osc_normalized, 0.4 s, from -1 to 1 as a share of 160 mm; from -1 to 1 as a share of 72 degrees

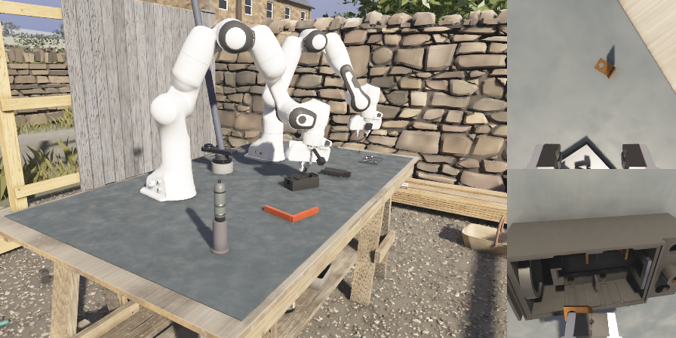R 408 19 76, -18 -8 -98, -48 -86 16, 0. L 416 751 114, -17 10 -98, 59 80 -2, 40. Camera 1057 -1378 490, -52 81 -27, 84 54 2

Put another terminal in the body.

[0.000, 0.001, 0.000, 0.000, 0.000, 0.000, 0.94, -0.013, 0.086, -0.053, 0.009, 0.003, -0.019, -0.01]
